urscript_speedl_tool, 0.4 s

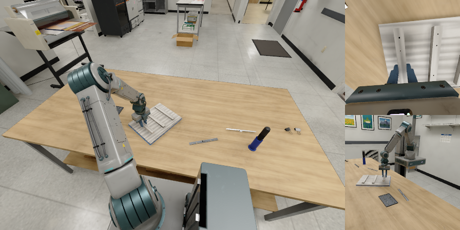R -197 729 602, 0 100 0, 68 0 73, 21. Base. Head -80 47. Camera 787, 0 73 69, 100 0 0

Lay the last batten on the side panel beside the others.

speedl(in_tool([0.000, -0.001, 0.014, 0.00, 0.00, 0.00]), a=5)
rq_move(254)
set_base([0.000, 0.000, 0.000])
set_head([0.00, 0.00])
